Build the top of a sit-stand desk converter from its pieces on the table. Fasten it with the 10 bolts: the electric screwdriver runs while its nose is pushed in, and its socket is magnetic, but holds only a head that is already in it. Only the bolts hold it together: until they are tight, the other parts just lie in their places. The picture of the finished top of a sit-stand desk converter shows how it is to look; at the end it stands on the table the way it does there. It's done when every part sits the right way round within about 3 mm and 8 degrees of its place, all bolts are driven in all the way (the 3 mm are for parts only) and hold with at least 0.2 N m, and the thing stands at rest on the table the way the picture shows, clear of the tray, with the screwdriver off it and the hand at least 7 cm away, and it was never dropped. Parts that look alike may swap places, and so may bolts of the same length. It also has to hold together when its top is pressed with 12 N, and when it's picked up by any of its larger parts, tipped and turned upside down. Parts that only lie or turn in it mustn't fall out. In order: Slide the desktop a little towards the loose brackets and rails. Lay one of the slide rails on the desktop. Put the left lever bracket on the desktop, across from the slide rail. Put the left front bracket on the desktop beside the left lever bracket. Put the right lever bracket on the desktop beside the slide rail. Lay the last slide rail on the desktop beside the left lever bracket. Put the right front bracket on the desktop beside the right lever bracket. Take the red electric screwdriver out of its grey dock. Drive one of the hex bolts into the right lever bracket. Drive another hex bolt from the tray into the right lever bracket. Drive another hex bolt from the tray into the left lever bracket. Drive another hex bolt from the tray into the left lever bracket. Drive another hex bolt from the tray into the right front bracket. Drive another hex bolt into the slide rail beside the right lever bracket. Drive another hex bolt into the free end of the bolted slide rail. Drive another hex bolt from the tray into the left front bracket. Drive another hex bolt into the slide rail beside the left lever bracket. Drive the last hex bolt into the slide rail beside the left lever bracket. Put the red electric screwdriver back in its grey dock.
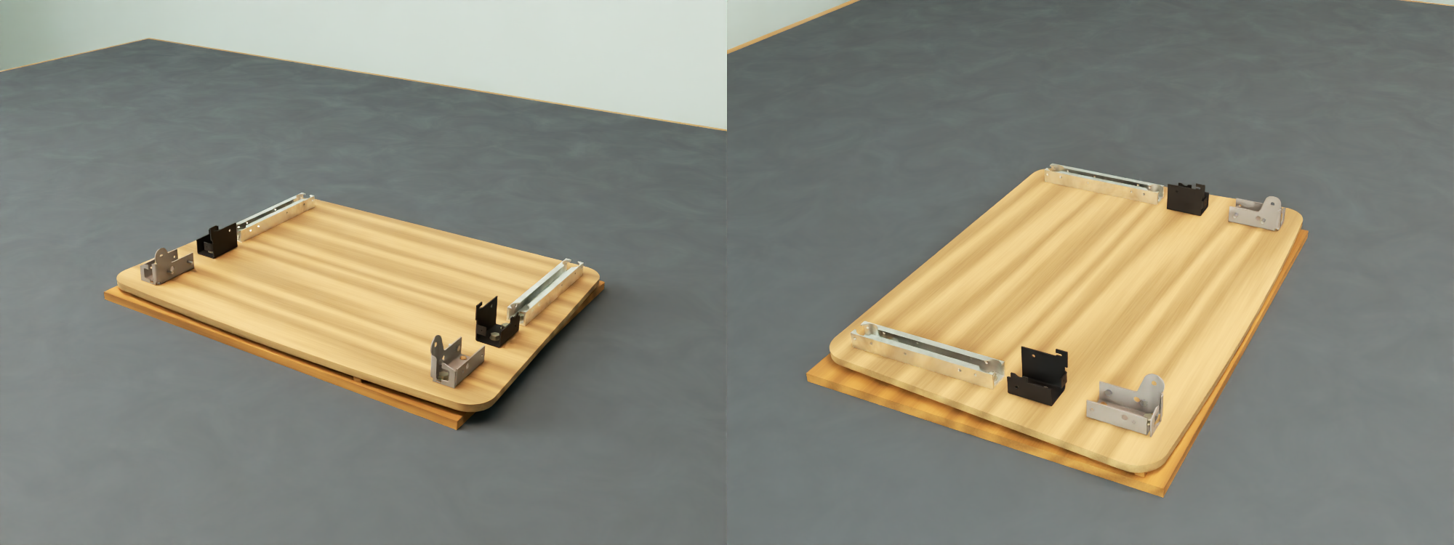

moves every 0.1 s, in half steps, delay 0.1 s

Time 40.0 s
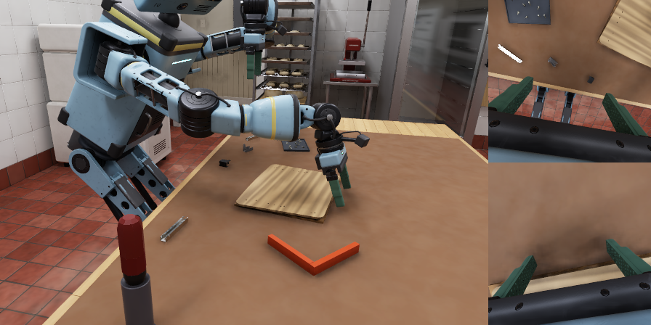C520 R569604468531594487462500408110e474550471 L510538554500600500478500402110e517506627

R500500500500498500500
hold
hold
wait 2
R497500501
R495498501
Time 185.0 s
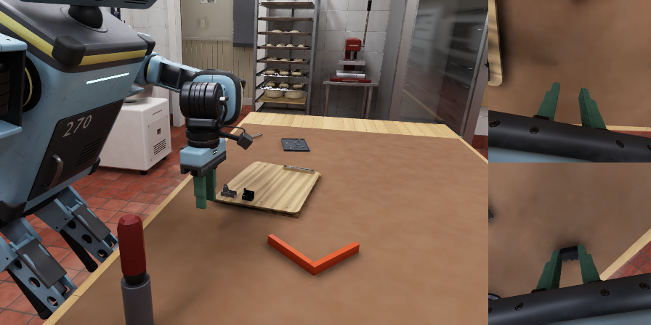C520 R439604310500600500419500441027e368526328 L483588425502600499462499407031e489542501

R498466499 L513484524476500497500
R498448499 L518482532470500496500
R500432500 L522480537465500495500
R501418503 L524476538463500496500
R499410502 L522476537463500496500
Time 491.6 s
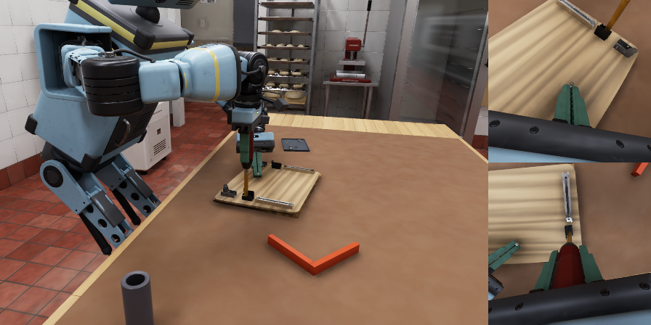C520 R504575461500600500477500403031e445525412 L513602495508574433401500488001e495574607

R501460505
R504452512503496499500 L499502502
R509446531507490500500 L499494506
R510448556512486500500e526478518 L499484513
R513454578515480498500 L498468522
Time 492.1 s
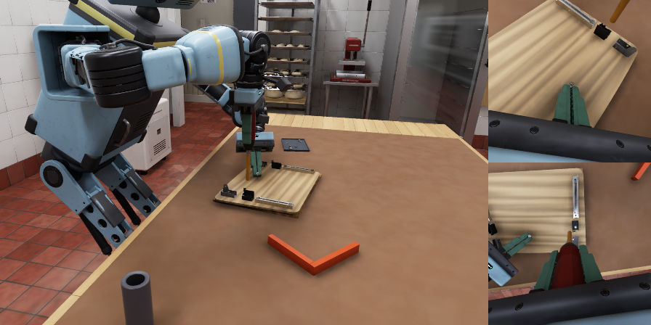C520 R505563468500600505483505402031e449520414 L512600496508574434401500488001e495573608

R517466595521476496500 L495458535
R519478603523474497500 L496458549
R522476605524474496500e549500542 L501460564498500499500
R523474608524472496500 L505470580
R522470605524472496500 L507478591497500501500
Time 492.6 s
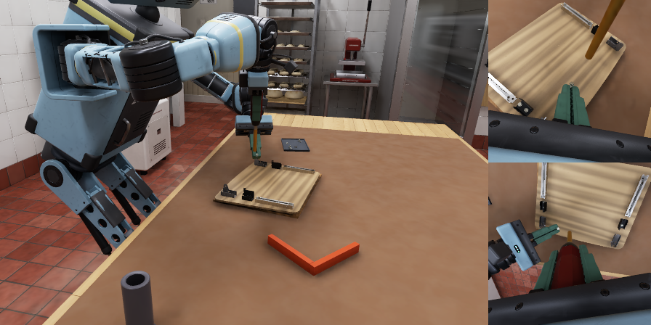C520 R510556493500597523505523403031e459520423 L512591509509574433401501488001e497570618

R519474599523476497500 L508480594e484476598
R514486588521478496500 L505484592497502501500
R509492569516482496500 L502484574496502500500
R509498547511488497500e519504526 L501486552
R505504526505494499500 L501490529
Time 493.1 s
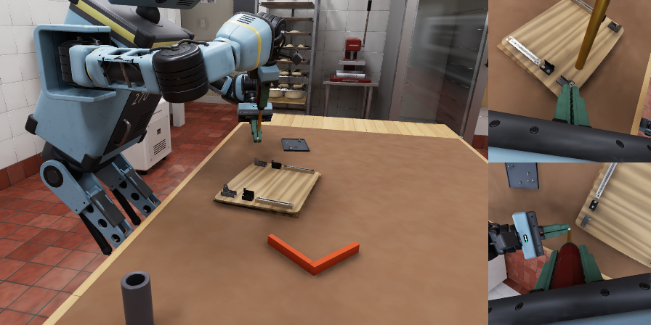C520 R515552518496591541527540413031e471522437 L513585533509572431401501488001e491565644

R501504510 L501494510
R499502502 L500496500
hold
hold
hold
hold
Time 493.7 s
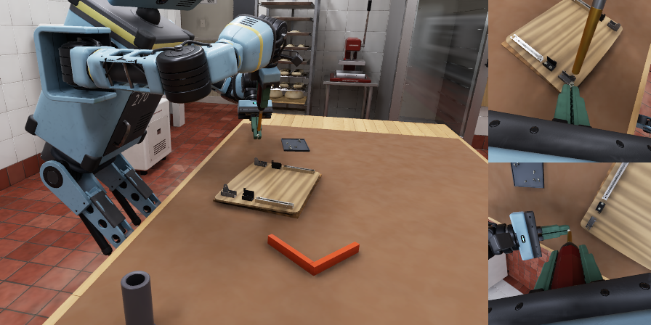C520 R515553519496591541528541413031e472523437 L513584534508572431401501488001e491564645

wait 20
R498502503
R499508506
R498514508
R498514511
R499512509
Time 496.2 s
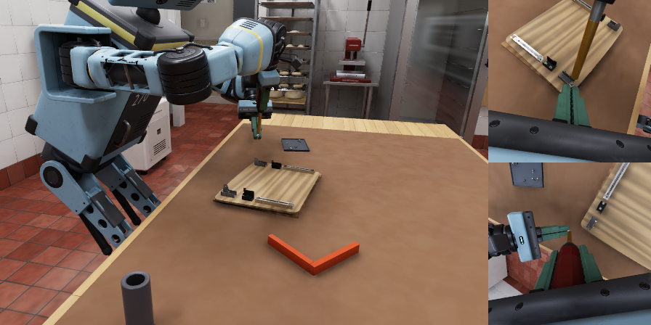C520 R514555520496591541528541413031e472524438 L513584534508572431401501488001e491564645

R499508506
R498506503501502503500
R499504502500508504500
R500504500500516507500 L500498500
R500502500498524511500
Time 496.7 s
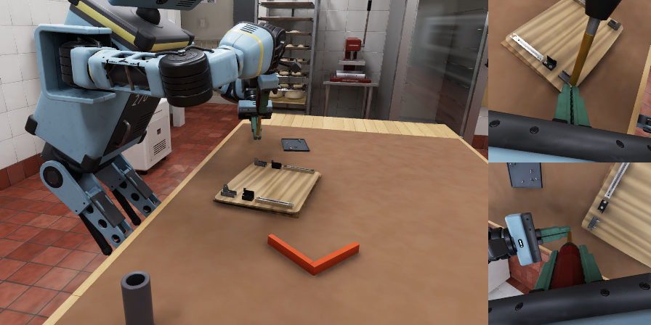C520 R514557522496591541523541412031e472525439 L513585535508572431401500488001e491564645

R500502500498530515500
R501502503498532515500
R501502503498534515500
R499500502498534515500e500490500
R499500502500534516500
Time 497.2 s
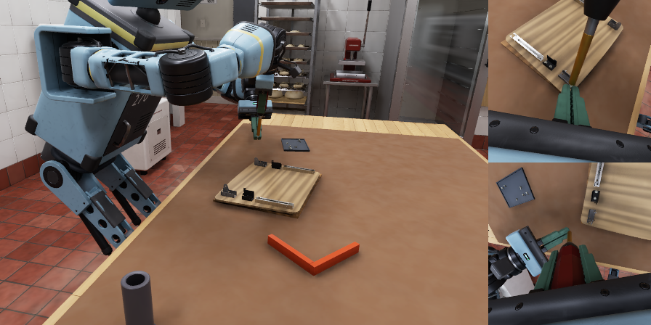C520 R515557522495591541490541409031e472524439 L513585535508572431401500488001e491564645

R500500500500534516500
R501502503500534516500
R501502503498534515500
R499500502498532515500
R500500500500532516500
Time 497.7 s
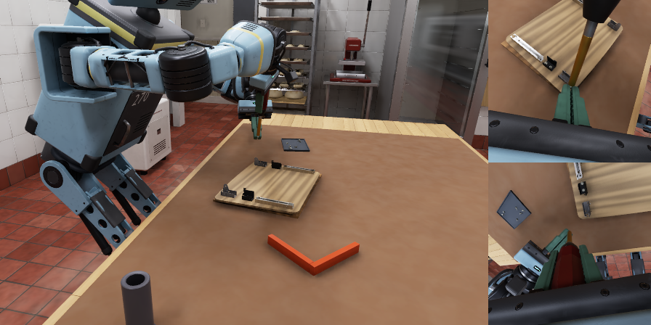C520 R515557522495591541456535417031e472523438 L513584535508572431401501488001e491564645

R500500500500534516500e498490499
R500500500498534515500
R499500502498532515500
R499502502499530513500
R500498500499518509500
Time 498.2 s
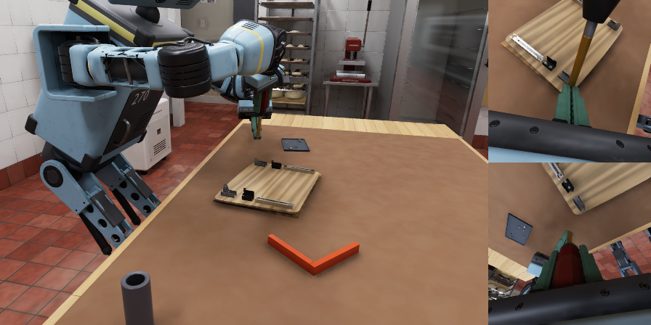C520 R515557522495591541428525435031e472521438 L513585535508572431401500489001e491563645

R500498500501504503500
R500500500501488494500
R500500500502476489500
R500500500502478489500
R500500500500484493500
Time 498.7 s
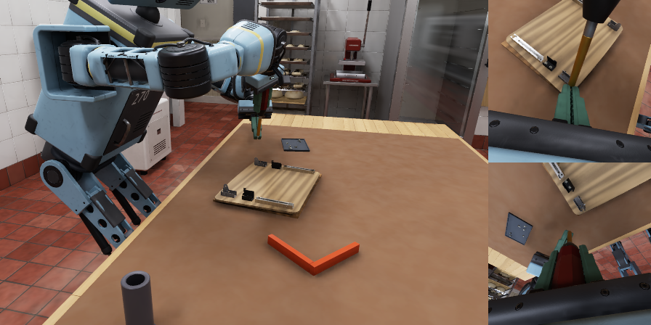C520 R515557522495591542434528430031e472522438 L513584535509572431401501488001e491563645

R500500500500492496500
hold
hold
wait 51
L500500500500500500514
hold
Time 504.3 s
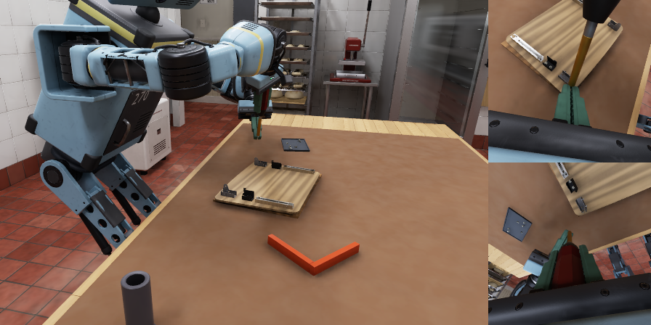C520 R515557522495591542437530428031e472522438 L513584535508572431401501488001e491563645

hold
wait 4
R500496500
R498494499
R498492492500498500500 L500496504
R500490481498496499500 L498490511
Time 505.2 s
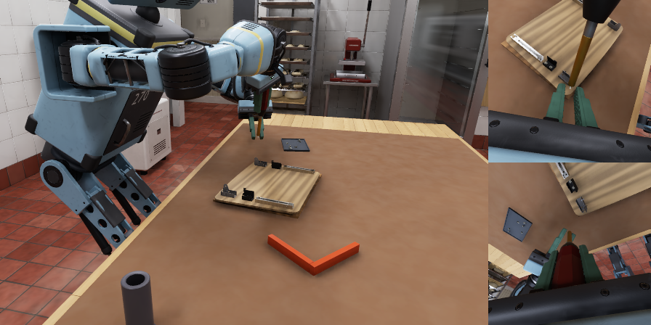C520 R514557522495591542437530428031e472522438 L513584535508572431401500488015e491563646

R497490463494492499500 L499482521
R492492444488490497500e481484474 L501476529501502498500
R489500423484486495500 L508476540507506497500
R488508404481480493500 L519482549511512493500
R488516394481478493500e463494454 L531496557517516492500
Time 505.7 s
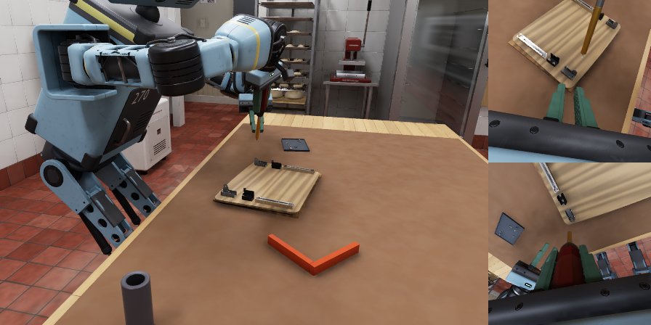C520 R513556507495595532446524419031e466519430 L515579543508574433400503492015e490557652

R490516390478478494500 L539506559522520490500e507472516
R490516390478478494500 L544514558525524490500
R490512393479478492500 L550516556524524487500
R487520398478480494500 L547524557526524488500
R489516407481480493500 L549518558526524488500
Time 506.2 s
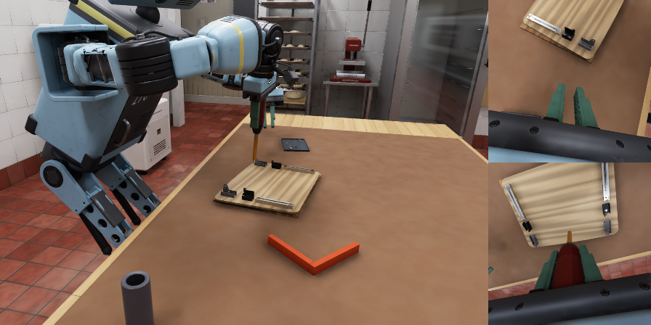C520 R510561480496599514464511408031e456518420 L525582557504585447401512511015e491552655

R490520424484484495500 L548518560526526488500
R493524442488488497500 L546516559525526490500
R496524465492492498500 L546516559525526494500
R499520483 L549518558525526494500
R500512496498500499500 L550518556524528496500
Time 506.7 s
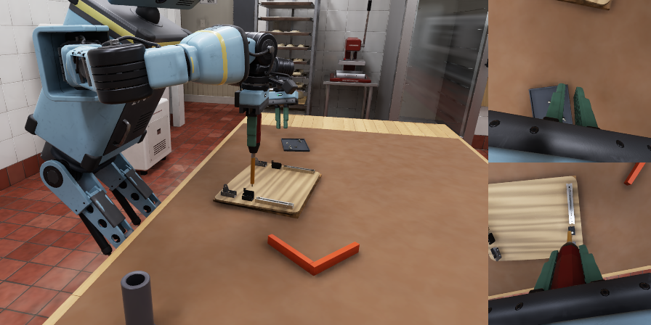C520 R508567461500600500477500403031e448520414 L538586573502595468409515538015e494547653

R501506498 L550518556525528497500
L547518557525528497500
L545518556524528496500
L541520551521524496500e512486488
L532526543518518497500
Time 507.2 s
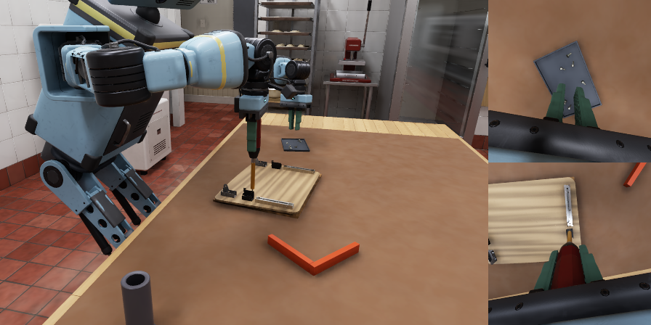C520 R508569460500600499477499403031e447521413 L551591589499600490423506564015e498544649

L522530530511512497500
L512530519505508499500
L504526509503504499500
L500520504
L499512502
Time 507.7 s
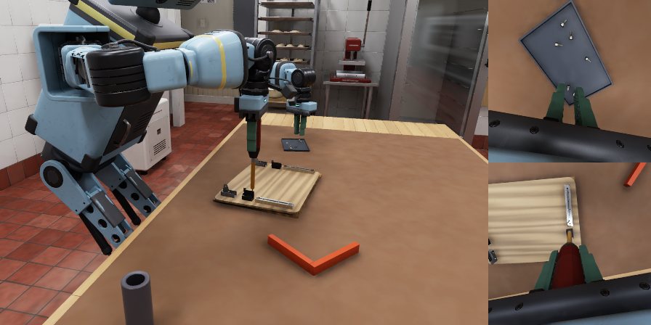C520 R508569460500600499477499403031e447521413 L557599596500600500431500572015e499545647

hold
hold
hold
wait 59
L500502500500500500497
L500504500500498500500
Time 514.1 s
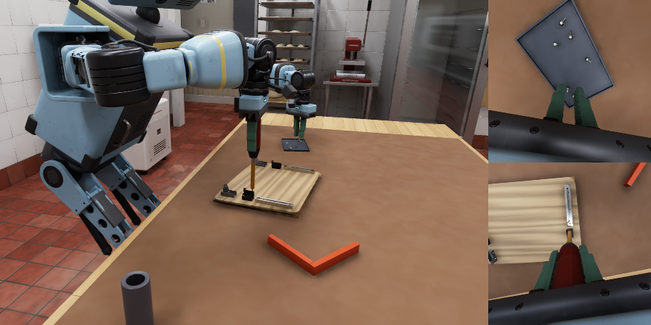C520 R508569460500600499477499403031e447521413 L557600597500600500431500572014e498545647

L500506500500494500500
L501510498500490500500
L501514498500488500500
L501518498500488500500
L501520498500490500503
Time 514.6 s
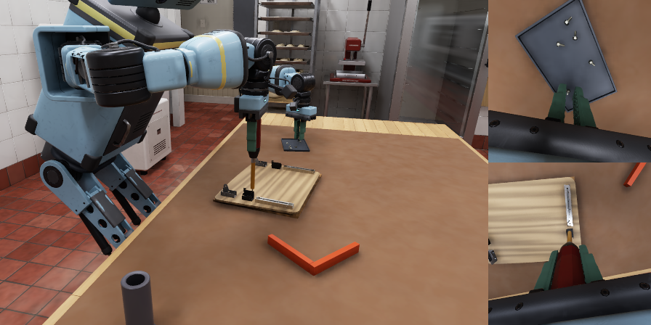C520 R508569460500600499477499403031e447521413 L557603596500600500425500566012e498546647

L501518498500492500500
L500512500501496498497
L500508500
L500504500500500500500
hold
hold
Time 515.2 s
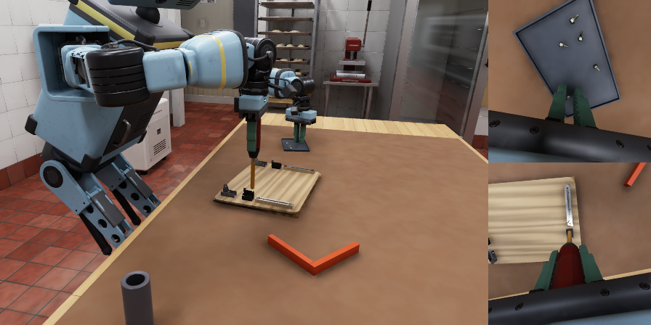C520 R508569460500600499477499403031e447521413 L557606596501600500422500563012e498548646

L500502500500500500497
hold
L500502500500500500497
hold
hold
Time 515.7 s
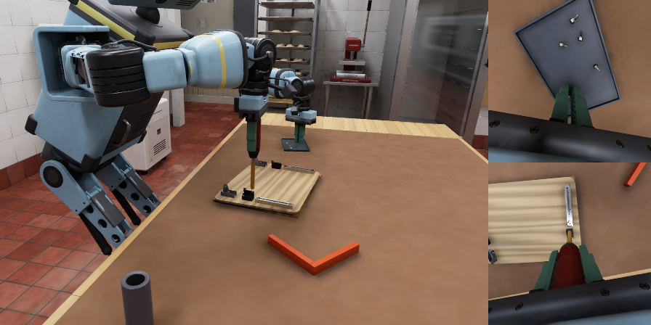C520 R508569460500600499477499403031e447521413 L557606596500600500422500563006e498548646

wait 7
L500498500
L498494496
L495492492
L493492489
L491496485
L491502485
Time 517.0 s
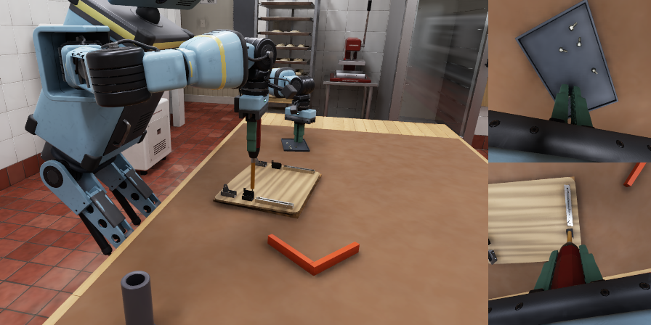C520 R508569460500600499477499403031e447521413 L556605594501600500422500563006e498548646

L493508489
L497508493
L498506499
L499504502
hold
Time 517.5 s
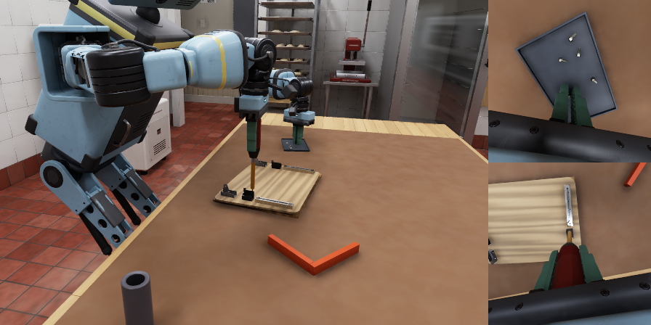C520 R508569460500600499477499403031e447521413 L555606592501600500422500563006e498549645

L500502500500500500504
hold
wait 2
L499500502
L499496502
L501490503501500498505
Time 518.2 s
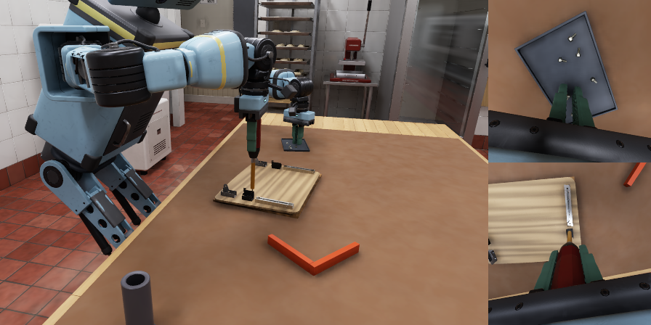C520 R508569460500600499477499403031e447521413 L554606592500600500422500563010e498549645

L505482508504500498500
L506476513508500495500
L508476517509500494500
L508480517506500494500
L505488510505500496500
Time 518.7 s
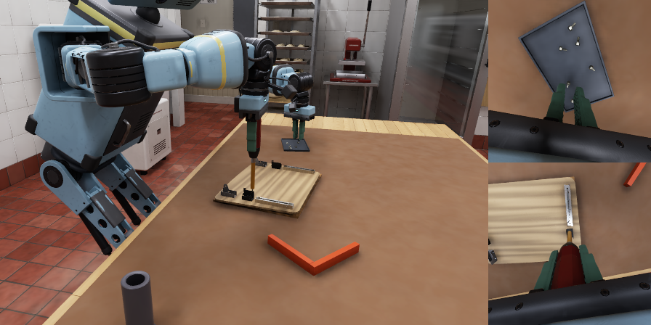C520 R508569460500600499477499403031e447521413 L556601595504600505422500563015e499547646

L504494505
hold
L502500501
hold
hold
hold
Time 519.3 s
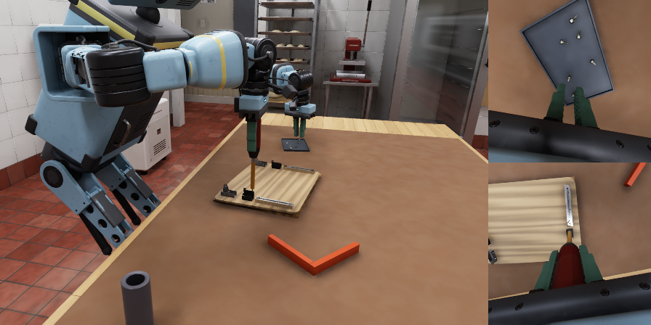C520 R508569460500600499477499403031e447521413 L557600596506600507422500563015e499546647

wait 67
R500500500 L500500500500500500493
R497504501 L500502500
R497510501 L500504500
R499518502e498502499 L500510500
R500522500 L501514498
R500518500 L501518498
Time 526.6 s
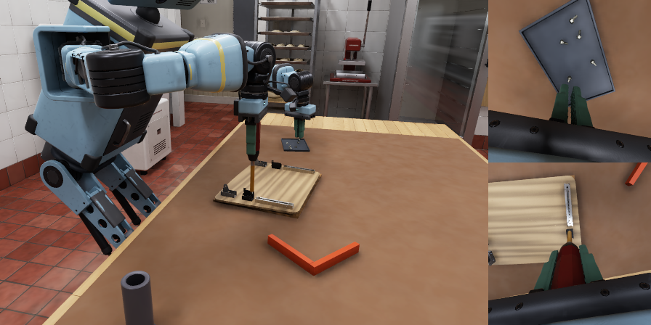C520 R507572460500600499477499403031e447522413 L557601596506600507422500563006e499546646

R498514499 L503518499
R498508499 L503516499500498500500
R501504498 L503512499
R500502500 L502510501
L500506500
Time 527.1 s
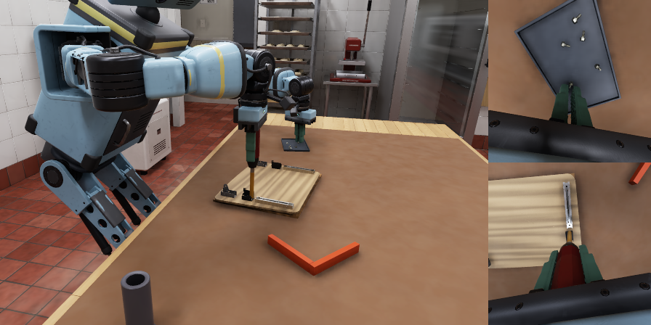C520 R507575460500600499477499403031e447524413 L558606596505600507422500562006e499548645

R500498500
hold
L499502502500500500494
hold
hold
